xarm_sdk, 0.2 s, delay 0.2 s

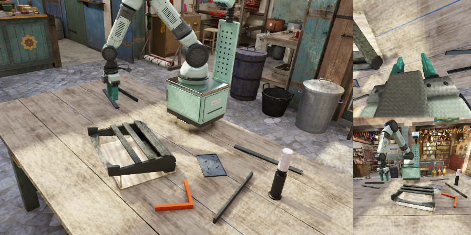R 337 -260 163, 0 0 -100, -17 -99 0, 48. Camera 998 838 713, -63 -62 -47, -71 70 5
arm.set_servo_cartesian([336.5, -259.8, 162.8, -179.7, 0.0, -9.7])
arm.set_gripper_position(432)

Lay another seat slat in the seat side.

arm.set_servo_cartesian([298.3, -323.0, 161.8, -179.9, 0.1, -39.7])
